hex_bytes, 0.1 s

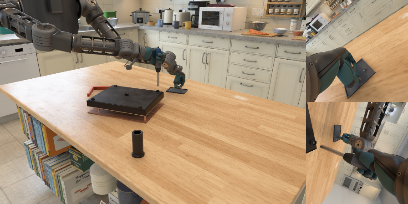R 74 294 1219, 91 32 -26, 27 3 96, 0, tips 65 96 78, 21 32 75, 5 29 62, -11 31 64. L 156 500 1427, 1 100 1, -60 2 -80, 2, tips 17 -34 106, 18 -60 108, 6 -43 74, -10 -40 66. Base. Camera 521, 0 38 92, 100 1 0

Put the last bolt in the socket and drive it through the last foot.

800800800800800800FFF80080080080080080080080080080080080081D7FD809800800800F98800800800800800800800800800800800800800800800
